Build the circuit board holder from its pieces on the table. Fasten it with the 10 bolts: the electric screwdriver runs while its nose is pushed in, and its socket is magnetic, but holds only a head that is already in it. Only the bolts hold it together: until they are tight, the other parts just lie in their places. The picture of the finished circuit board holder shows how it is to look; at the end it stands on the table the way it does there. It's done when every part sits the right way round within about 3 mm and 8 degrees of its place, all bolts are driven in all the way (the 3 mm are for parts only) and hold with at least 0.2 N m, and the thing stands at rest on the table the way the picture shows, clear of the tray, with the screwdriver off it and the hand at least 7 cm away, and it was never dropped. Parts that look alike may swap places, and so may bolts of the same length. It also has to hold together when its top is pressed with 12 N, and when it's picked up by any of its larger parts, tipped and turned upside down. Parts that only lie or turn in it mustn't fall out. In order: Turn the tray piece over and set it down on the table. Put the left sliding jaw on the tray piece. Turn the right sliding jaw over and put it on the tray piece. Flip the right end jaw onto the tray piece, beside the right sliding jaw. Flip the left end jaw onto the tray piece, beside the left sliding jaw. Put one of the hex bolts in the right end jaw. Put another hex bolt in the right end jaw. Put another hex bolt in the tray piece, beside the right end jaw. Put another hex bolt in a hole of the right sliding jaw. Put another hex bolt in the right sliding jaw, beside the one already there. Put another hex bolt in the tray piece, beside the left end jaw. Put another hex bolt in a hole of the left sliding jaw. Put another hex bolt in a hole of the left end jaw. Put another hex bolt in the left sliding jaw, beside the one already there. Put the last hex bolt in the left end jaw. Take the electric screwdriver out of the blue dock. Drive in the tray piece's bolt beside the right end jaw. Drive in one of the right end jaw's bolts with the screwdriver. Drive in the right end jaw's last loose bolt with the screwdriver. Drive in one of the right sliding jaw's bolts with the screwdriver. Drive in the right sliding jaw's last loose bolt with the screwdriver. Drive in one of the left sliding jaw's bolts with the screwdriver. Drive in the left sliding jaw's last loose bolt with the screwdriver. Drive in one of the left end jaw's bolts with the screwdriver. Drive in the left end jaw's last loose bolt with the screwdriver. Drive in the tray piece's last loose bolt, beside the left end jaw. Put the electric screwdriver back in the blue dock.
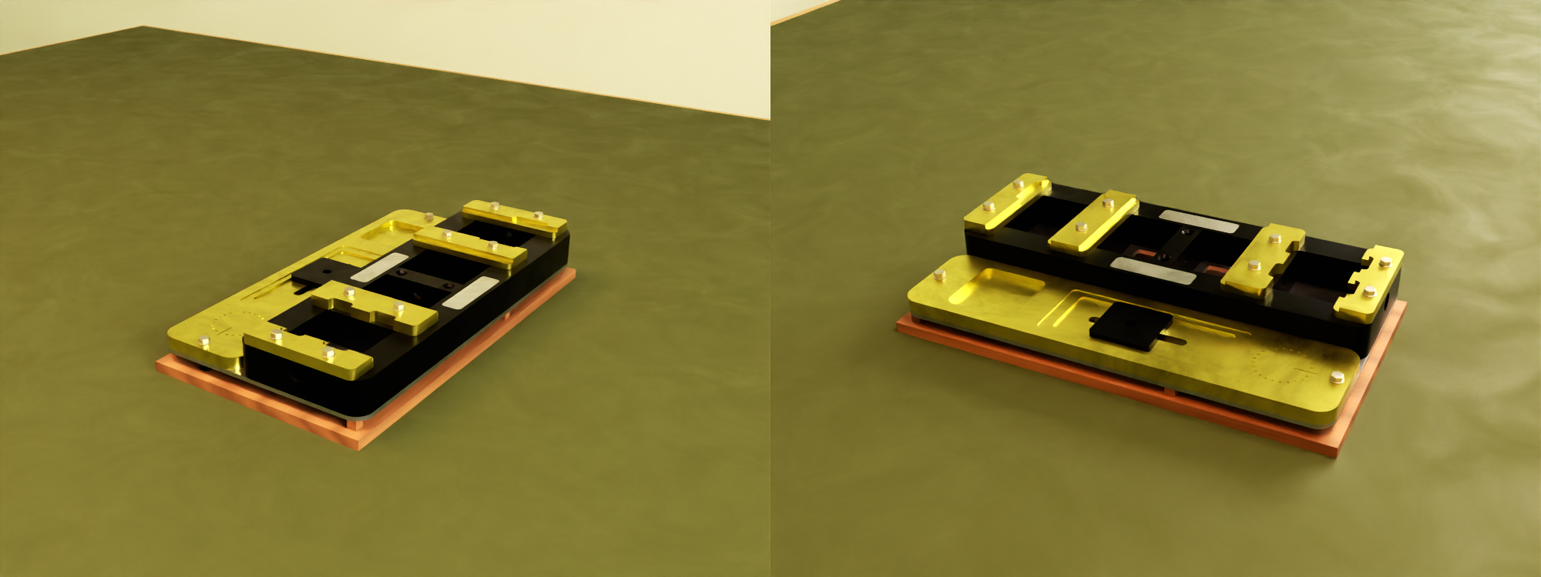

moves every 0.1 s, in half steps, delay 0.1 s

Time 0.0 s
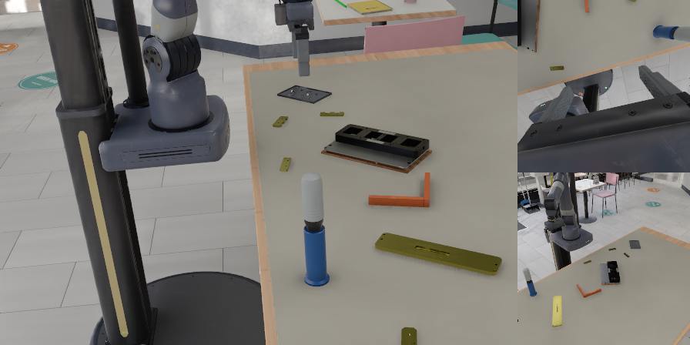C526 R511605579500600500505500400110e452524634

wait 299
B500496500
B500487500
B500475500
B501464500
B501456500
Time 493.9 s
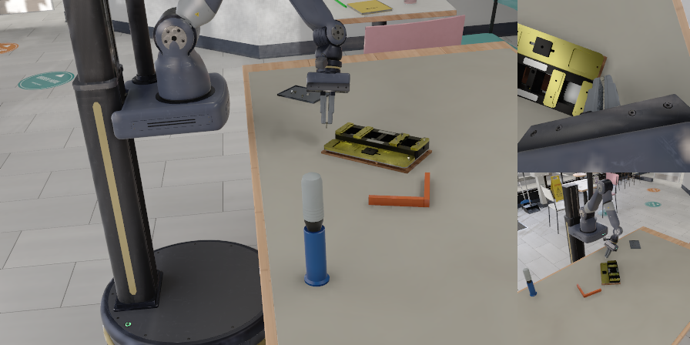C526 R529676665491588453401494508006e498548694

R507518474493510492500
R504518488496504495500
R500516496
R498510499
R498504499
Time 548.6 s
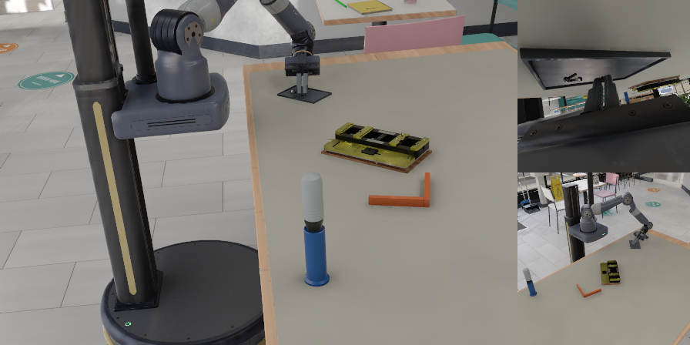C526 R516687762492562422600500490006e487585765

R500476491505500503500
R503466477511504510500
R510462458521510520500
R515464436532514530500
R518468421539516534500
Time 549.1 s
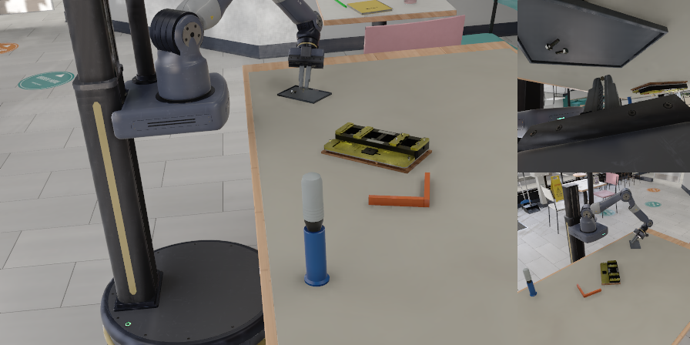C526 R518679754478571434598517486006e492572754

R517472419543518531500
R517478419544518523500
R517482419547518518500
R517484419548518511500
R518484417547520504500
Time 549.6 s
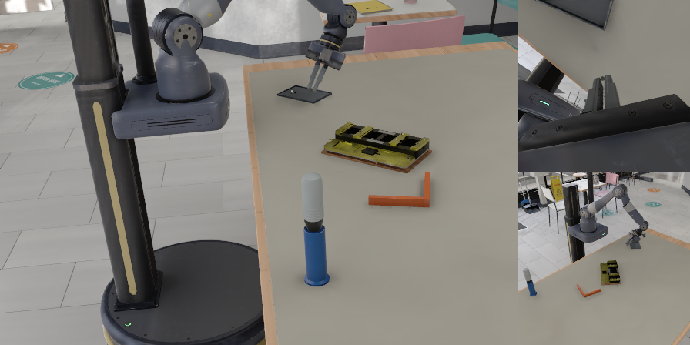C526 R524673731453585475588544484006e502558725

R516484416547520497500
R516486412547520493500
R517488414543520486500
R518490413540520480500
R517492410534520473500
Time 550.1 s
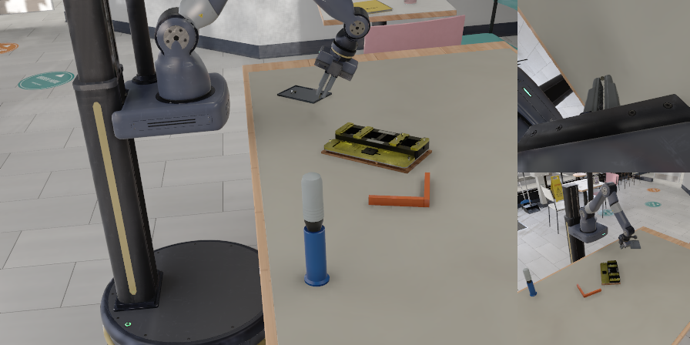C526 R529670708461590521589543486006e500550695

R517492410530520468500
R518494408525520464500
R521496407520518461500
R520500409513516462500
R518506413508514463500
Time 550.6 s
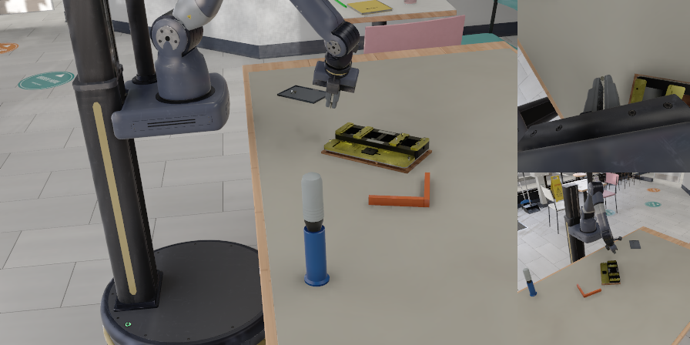C526 R535669683497589546596515476006e492546673

R515512427502510470500
R510516446499506479500
R506520467499504488500
R503520486
R500516496502502501500
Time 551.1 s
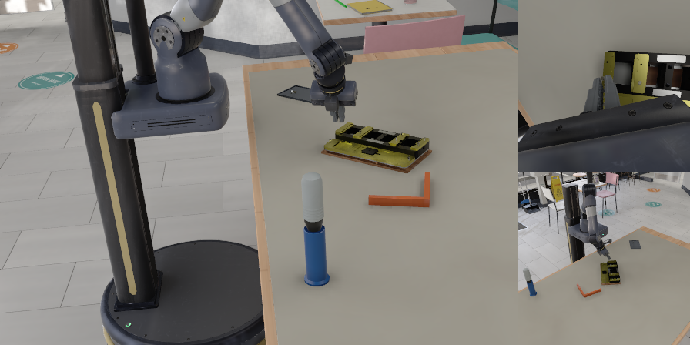C526 R537674670515587547596499471006e491550663

R498512499
hold
R500502500
hold
hold
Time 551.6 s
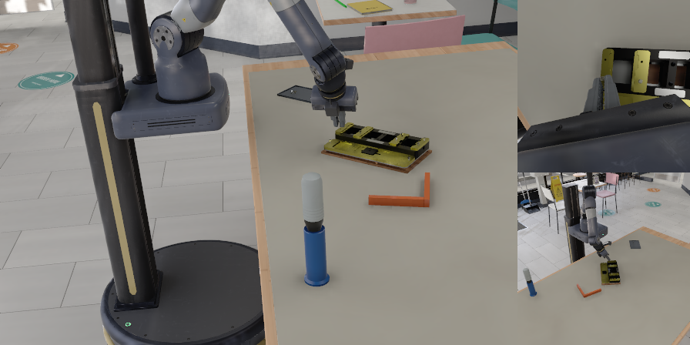C526 R538676670515587547595500470006e493551662

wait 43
R499500502
R498502504
R498504504
R499506502
hold
R498502499
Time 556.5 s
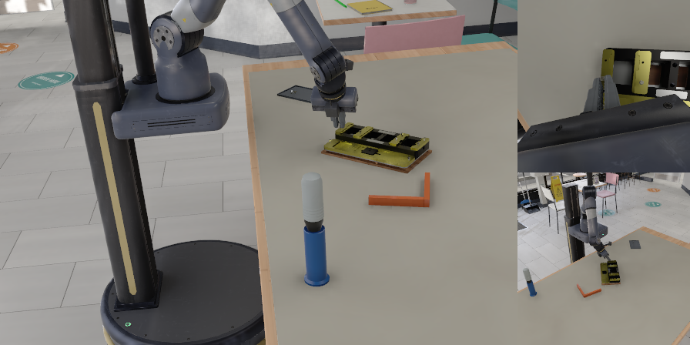C526 R538677670515587547595500470006e493552662

R497502501
R497502501
hold
R498502499
hold
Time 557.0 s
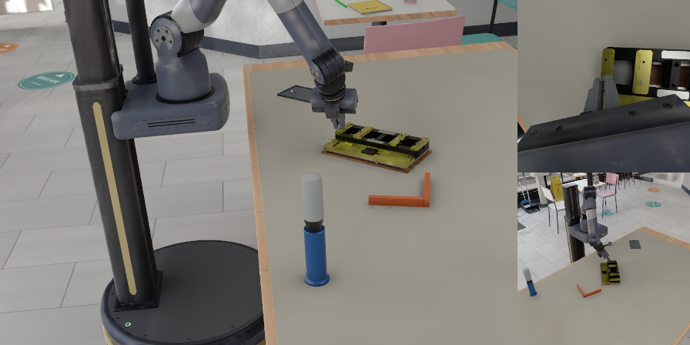C526 R537677670515587547595500470006e493552662

R500500500
R500500500
R499502502
hold
hold
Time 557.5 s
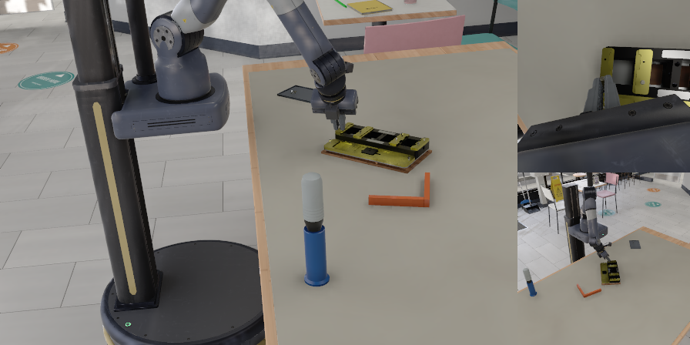C526 R537678670515587547595500470006e494553662

R498500499
hold
hold
hold
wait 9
R499500502500500500514
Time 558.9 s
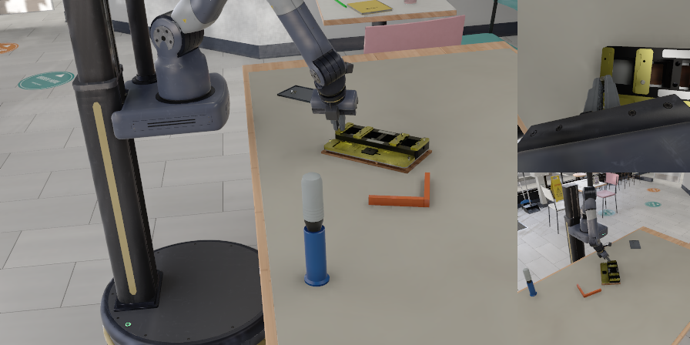C526 R537678670515587547595500470006e494553662

R499500502500500500507
hold
R498498499
hold
hold
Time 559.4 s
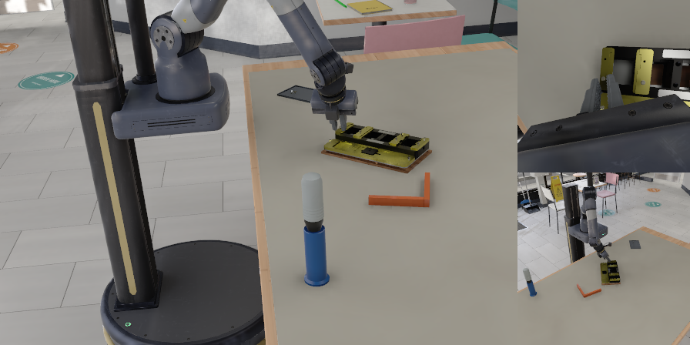C526 R537678670515587547595500470013e494553662

hold
hold
hold
hold
hold
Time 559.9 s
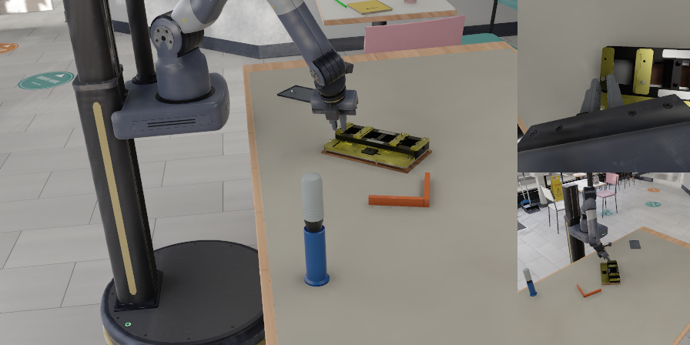C526 R537678670515587547595500470013e494553662

hold
hold
hold
hold
hold
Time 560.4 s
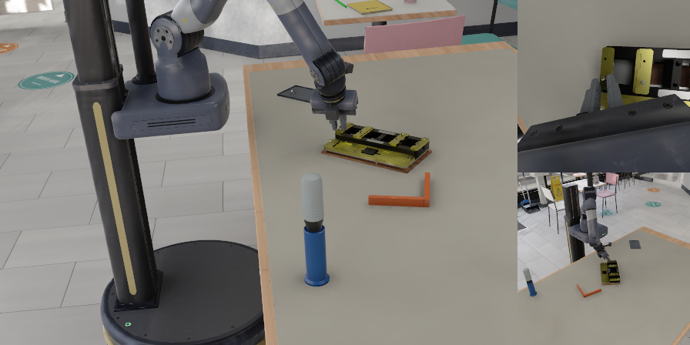C526 R537678670515587547595500470013e494553662

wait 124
R500492500
R499482502499500497504
R495470513501502503500
R492464529506508510500
R485470555510516523500
R477480580516522540500
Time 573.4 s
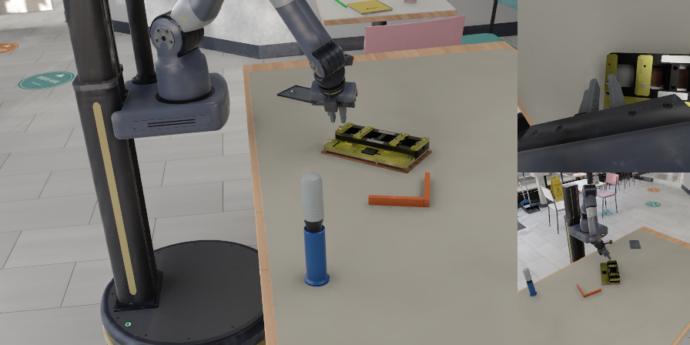C526 R536672675512586549594506466017e491548667

R477486594516524548500
R476492595513524554500
R475496597507522556500
R476498595500518556500
R477498596496514556500
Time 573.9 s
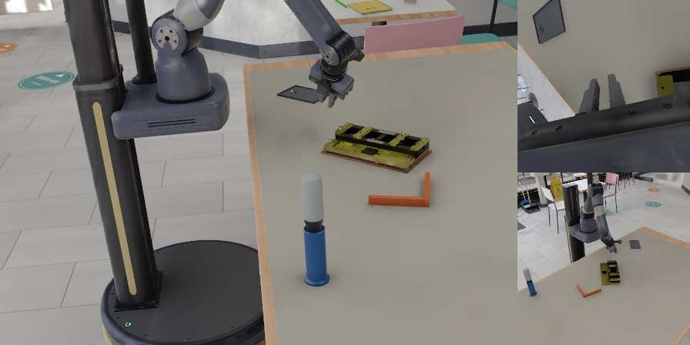C526 R530669700484581557571550450017e498550680

R476500595490512555500
R475504593484512553500
R475506593478510552500
R477506592471506548500
R477506592466504543500
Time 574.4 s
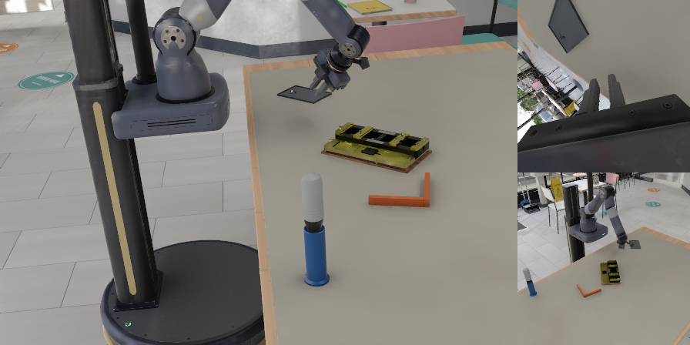C526 R523670726450572548533567433017e507558699

R476508591464504540500
R477510589459504535500
R477512589456504529500
R476514591454502524500
R475516588452502518500
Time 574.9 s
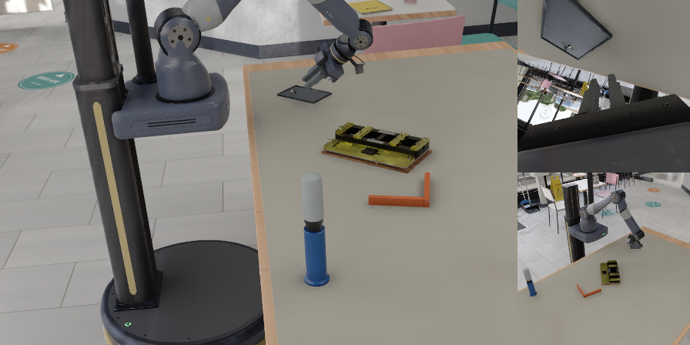C526 R517673751428566522512543410017e509569724

R476520582451502513500
R479522572455504508500
R482524561461504505500
R489524539476502503500
R494524520488500501500
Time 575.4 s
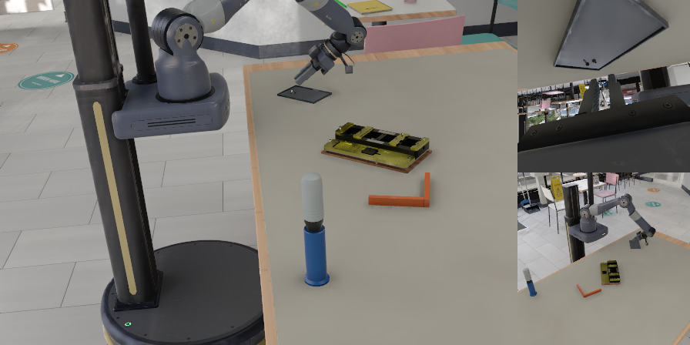C526 R512680772422563496508504400017e507583742

R496520507496500500500
R497514501497502501500
hold
hold
hold
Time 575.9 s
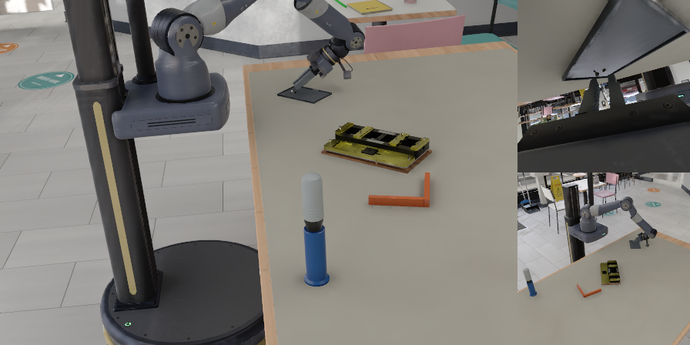C526 R511684773422562494507499400017e507587744

hold
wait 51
R499500497500500500494
R496502495
R492504494
R490504493
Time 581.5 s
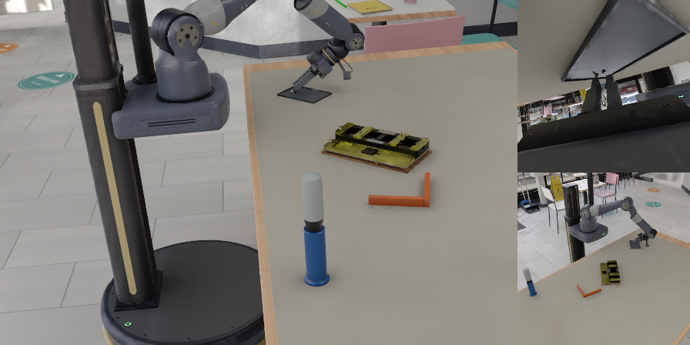C526 R511684773422562494507499400011e507587744

R490506493
R494506495
R497506496
R499506497
R498504499
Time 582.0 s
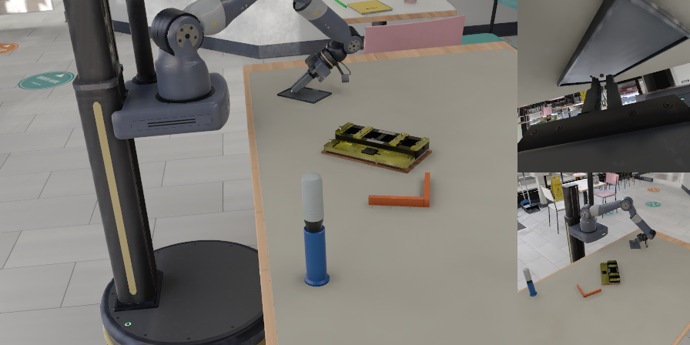C526 R510687772422562494507499400011e508587744

R498504499
hold
R498504499
R498504499501500498489
hold
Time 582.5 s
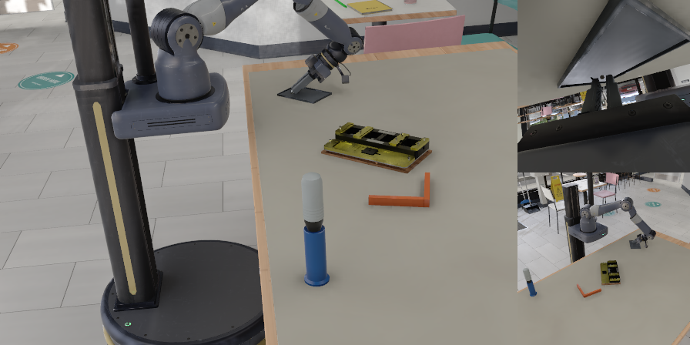C526 R510687772422562495507500400010e508588744

hold
hold
hold
R497504496
hold
hold
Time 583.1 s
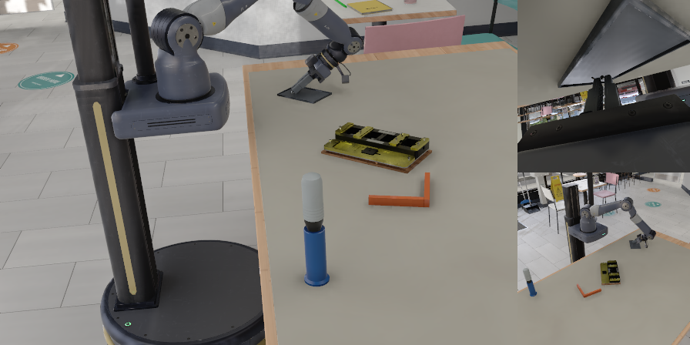C526 R510687772422562495507501400006e508588744

hold
hold
hold
hold
hold
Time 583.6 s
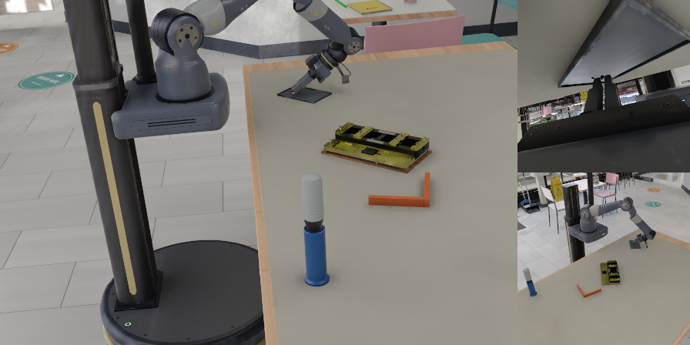C526 R510687772422562495507500400006e508588744

hold
hold
hold
hold
hold
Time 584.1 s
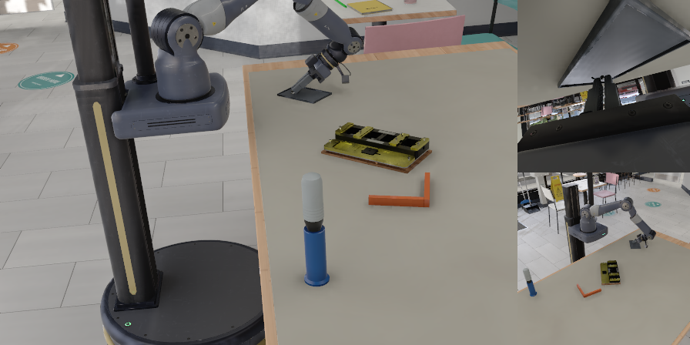C526 R510687772422562495507500400006e508588744

hold
hold
hold
hold
hold
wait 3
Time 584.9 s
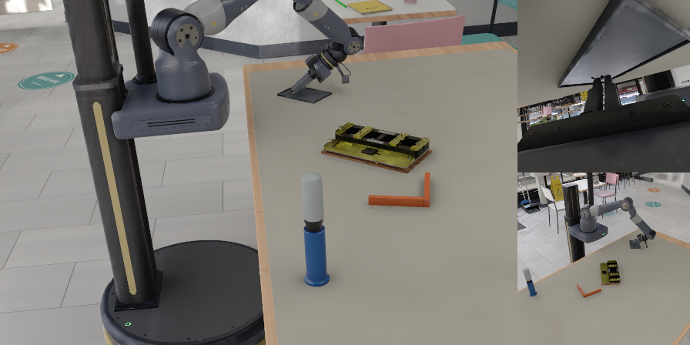C526 R510687772422562495507500400006e508588744

hold
hold
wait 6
R498498499
R497488496501500498500
R502474488508500497500
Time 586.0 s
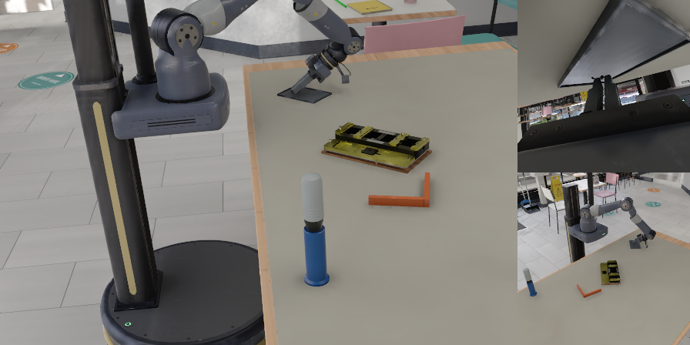C526 R510686772422562495507500400006e507586744

R510464471515500497500
R519464449527500496500
R527466431539500493500
R533470418547500488500
R537476415547500484500
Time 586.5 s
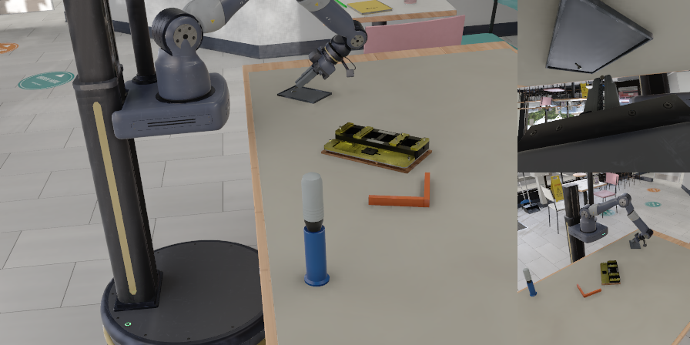C526 R515678760425565511507525403006e510573728

R535480415544500480500
R534482412542498475500
R534484412541498469500
R534486412536498465500
R535486410532496460500
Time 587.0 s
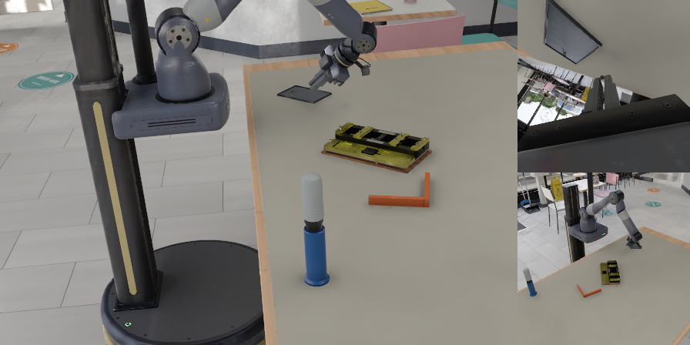C526 R525673736441570539518559421006e510562704

R535484410529494457500
R537486407527490453500
R539488407522488448500
R538492409516488447500
R535494410509486448500
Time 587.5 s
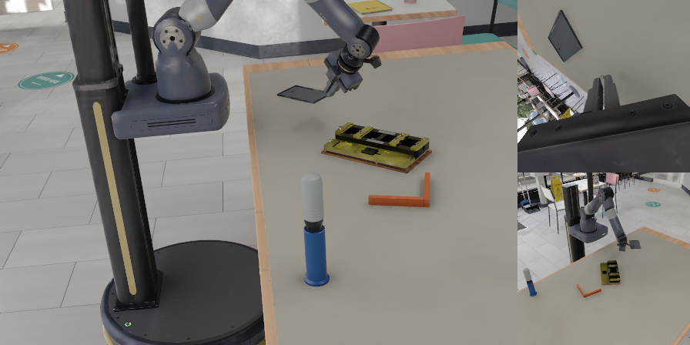C526 R536670711470578555551562441006e504555684

R536494408503484445500
R536496408501482446500
R536498408495478448500
R537502407489476447500
R534504412486476452500
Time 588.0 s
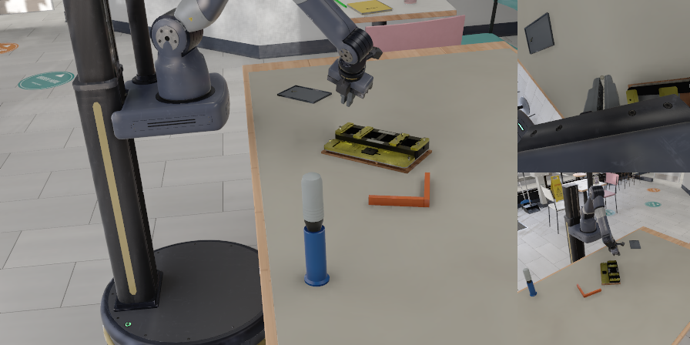C526 R547669686501584554585528454006e497552671

R530506419484476458500
R527512435486480466500
R518516451490486477500
R510518471493492487500
R505516487
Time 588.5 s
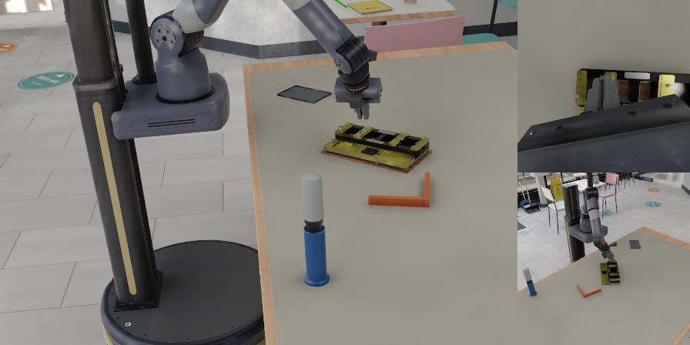C526 R554672668519587546595495470006e497555664

R502516496
R500512500
hold
hold
R497500501
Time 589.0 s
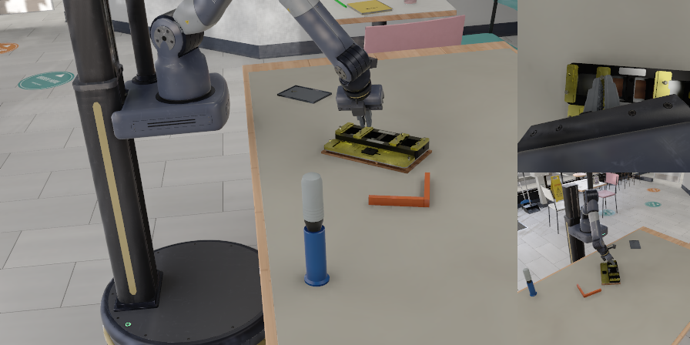C526 R554675667520587546595494470006e498557663

R497500501502498501500
hold
R497498501500500500500
hold
R500498500
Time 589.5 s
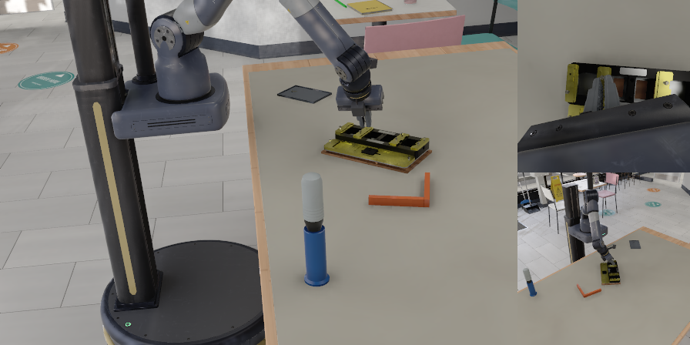C526 R554675667519587546595494471006e498557663

hold
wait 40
R497500501
R496502503
R498504504
R499504502
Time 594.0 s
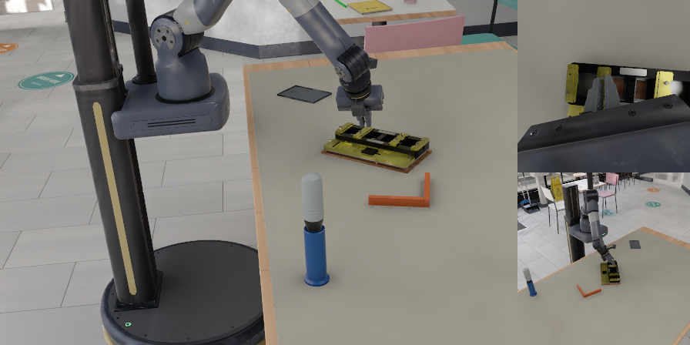C526 R554676667519587546595494471006e498557663

hold
R498502499
hold
R500502500
hold
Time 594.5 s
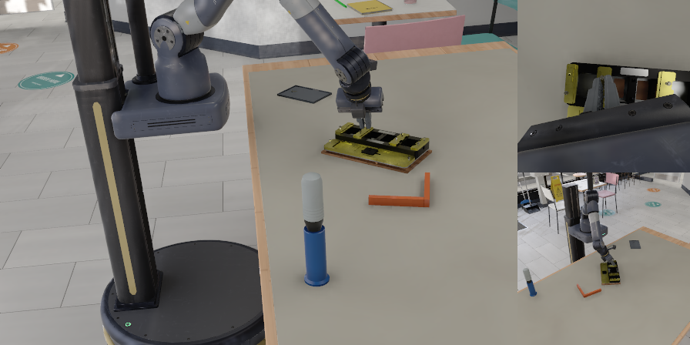C526 R554677667519586546595494471006e499558662

hold
R497500501
R497502501
hold
hold
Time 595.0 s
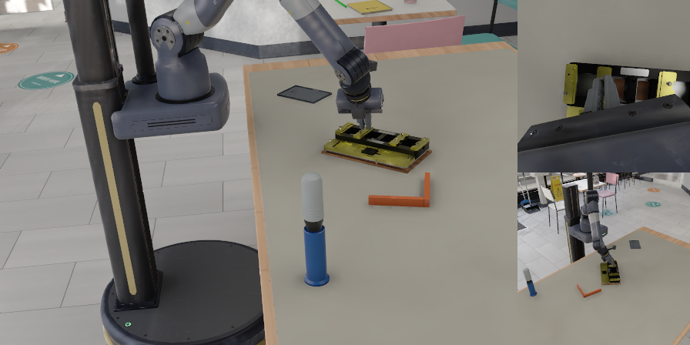C526 R554678667519586546595494471006e499558662

R500500500
R500502500
hold
hold
hold
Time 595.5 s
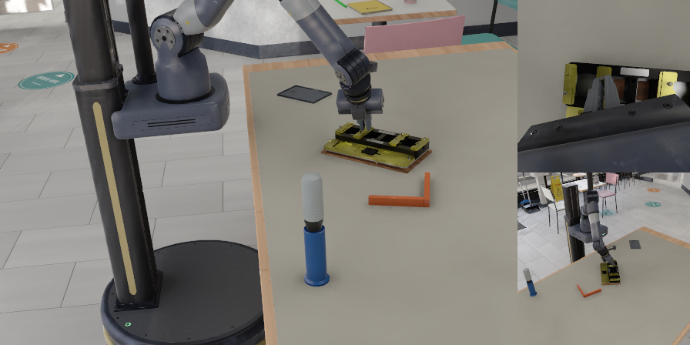C526 R554678667519587546595495471006e499559662

hold
hold
hold
hold
hold
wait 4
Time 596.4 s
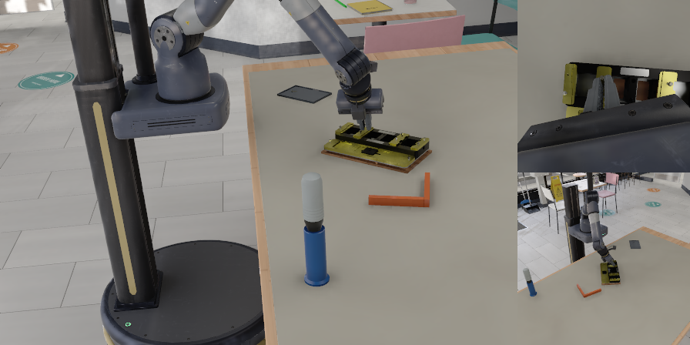C526 R554678667519587546595495471006e499559662

hold
R498500499500500500515
R498500499500500500507
hold
R499498502
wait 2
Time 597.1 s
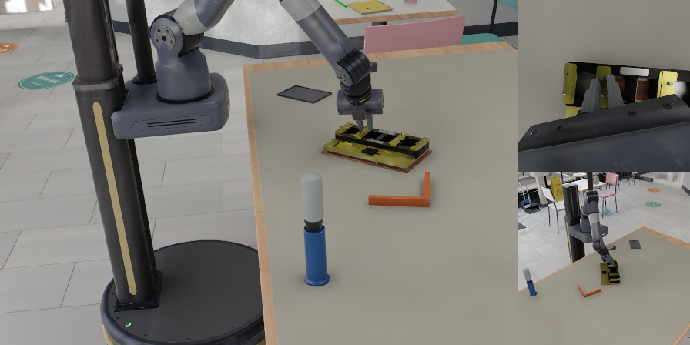C526 R554678667519587546595495471013e499559662

hold
hold
hold
hold
hold
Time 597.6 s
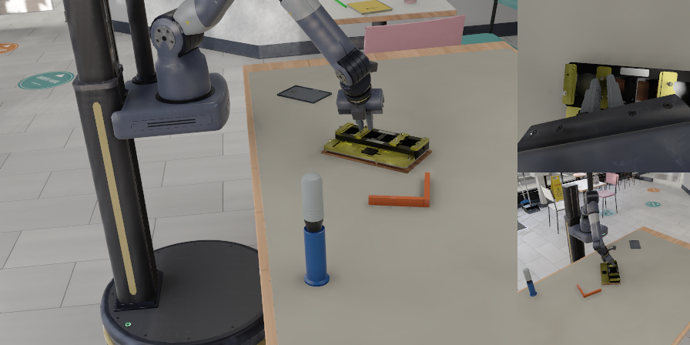C526 R554678667519587546595495471013e499559662

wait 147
R498492499
R497482501500500500504
R494472512496494500500
R487464529490486502500
R478468552482474504500
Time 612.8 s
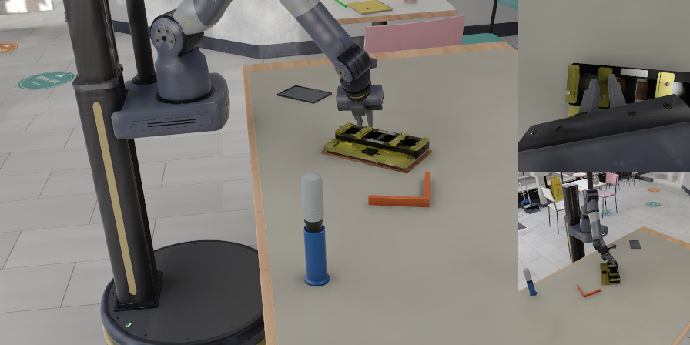C526 R554674669517588545596494474017e497554666

R469478574473462504500
R465486585467454503500
R461490588466452500500
R462496586467454499500
R462498586468454497500
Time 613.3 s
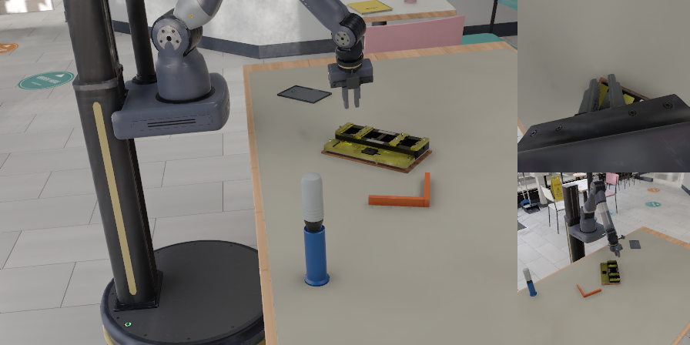C526 R545669690502597522599494514017e493544688

R462498586468454492500
R462500586470456489500
R462502586471456487500
R461504585472454485500
R461504585473454482500
